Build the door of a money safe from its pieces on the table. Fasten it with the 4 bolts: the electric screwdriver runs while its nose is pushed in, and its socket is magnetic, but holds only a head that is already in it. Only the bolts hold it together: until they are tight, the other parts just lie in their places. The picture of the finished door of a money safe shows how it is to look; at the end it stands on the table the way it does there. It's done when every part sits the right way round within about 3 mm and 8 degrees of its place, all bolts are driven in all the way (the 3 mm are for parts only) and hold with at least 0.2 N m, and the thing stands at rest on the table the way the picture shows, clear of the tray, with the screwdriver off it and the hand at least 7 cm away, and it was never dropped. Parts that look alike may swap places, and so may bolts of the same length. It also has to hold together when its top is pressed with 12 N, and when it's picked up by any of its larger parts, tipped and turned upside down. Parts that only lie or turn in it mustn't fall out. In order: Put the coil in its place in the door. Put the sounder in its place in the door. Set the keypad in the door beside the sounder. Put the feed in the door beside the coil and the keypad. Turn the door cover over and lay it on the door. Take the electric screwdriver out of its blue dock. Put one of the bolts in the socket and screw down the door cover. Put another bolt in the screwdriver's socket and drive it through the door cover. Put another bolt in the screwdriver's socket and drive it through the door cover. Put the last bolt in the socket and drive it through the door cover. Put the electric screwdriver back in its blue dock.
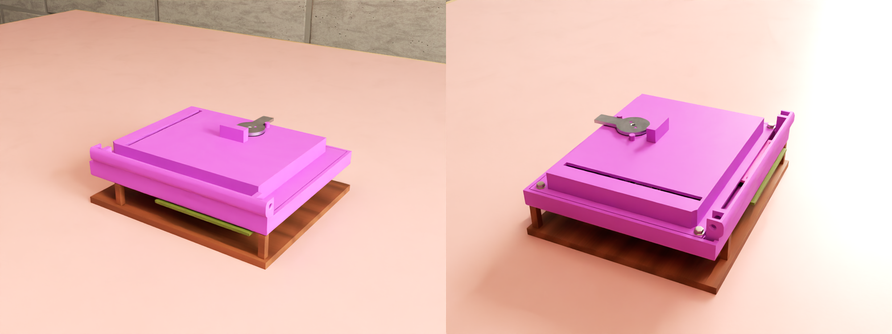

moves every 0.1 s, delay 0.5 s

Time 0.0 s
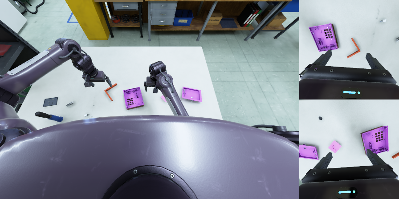C566 R508652333500600499400500499110e548618253 L418647339500600500400500500110e381565277 E500567

R501499499 L501499499
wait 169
E500496
E500484
E501472
E501471
hold
hold
hold
hold
hold
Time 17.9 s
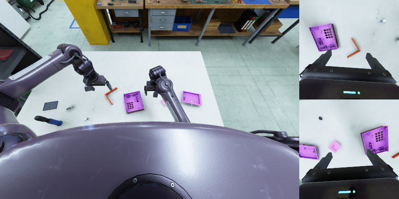C562 R508653331500600499400500500110e548619252 L418648338500600500400500500110e381566276 E500563

hold
hold
hold
hold
hold
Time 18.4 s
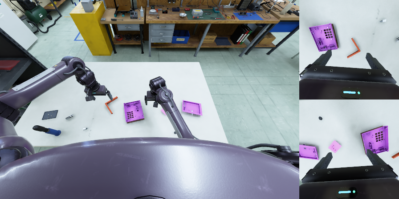C560 R509654330500600499400500500110e548620251 L418649337500600500400500500110e381567275 E500560

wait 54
R501502499 L501501498
R501507499e499507502 L501506498e501508502
R501514498e499515502 L501513499e501516502
R501520499e499522502 L501520499e501523502
R501525500e499526502 L501525499e501527502
R501528499e499530502 L501528499e501530502
R501530498e499534502 L501529499e501532502
R501530499e498537503 L501529499e500532503
R501527499e498538504 L501527499e499530503
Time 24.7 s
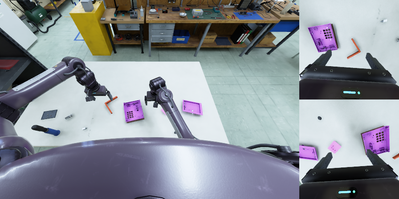C560 R509655330500600499400500500110e548622251 L418649337500600500400500500110e381568276 E500560

R501523499e497537505 L502523499e498526504
R501517499e497533505 L501516499e497520504
R501509499e497526505 L501509499e497513504
Re498516505
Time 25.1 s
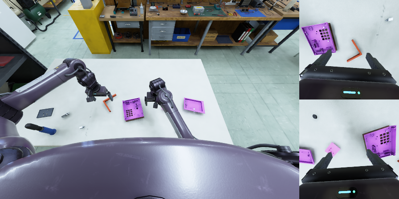C560 R509658330501600499400501500110e549622250 L418652337500600499400500500110e382571275 E500560

hold
hold
hold
hold
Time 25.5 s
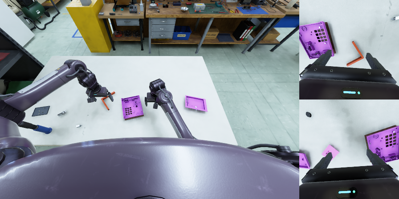C560 R509657330501600499400501500110e548622250 L418652337500600500400500500110e382570275 E500560

hold
hold
hold
hold
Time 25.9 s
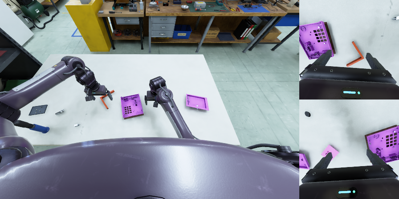C560 R509654330500600499400500500110e548620251 L418649337500600500400500500110e381567275 E500560

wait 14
L500499498500501500460
L497500496500503500460e498495499
L492502493500506500460
L484505488501511500500e491488491
L477508483500516500460e488484486
L471509480500520500460
L468512478500523500460
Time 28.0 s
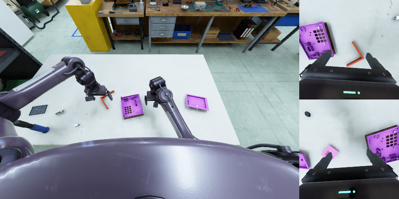C560 R509654330500600499400500500110e548620251 L418649336500600499400501502110e381567275 E500560

L465514475500525500466
L466512476501525500500
L466512476501525500500
L466513476500525500500
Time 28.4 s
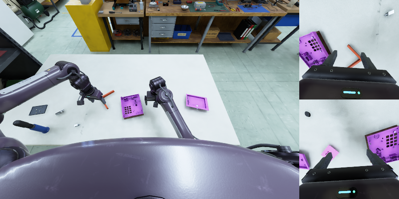C560 R509654330500600499400500500110e548620251 L408653330500600500403501525060e376561268 E500560

L466512476500524500500
L466512476500525501500
L466512477501525501500
L467512477501524500500
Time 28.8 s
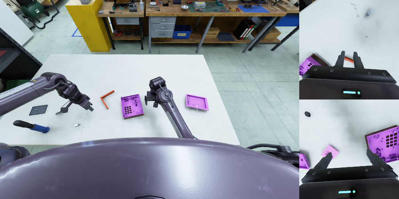C560 R509654330500600499400500500110e548620251 L393659320501600500420500559026e371558257 E500560

L471510479500521500500
L476508482500518500500
L483505487500512500500
L490502493500507500500
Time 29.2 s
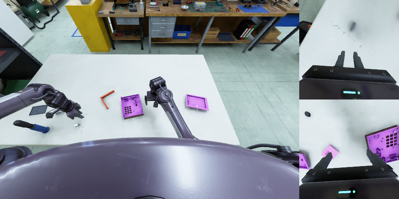C560 R509654330500600499400500500110e548620251 L379664311500600500443500582026e370555250 E500560

hold
L500500498500501501500
hold
hold
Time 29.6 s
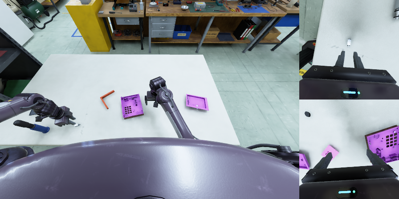C559 R509654330500600499400500500110e549620251 L366669303501600500471500596026e369552245 E500560

hold
hold
hold
hold
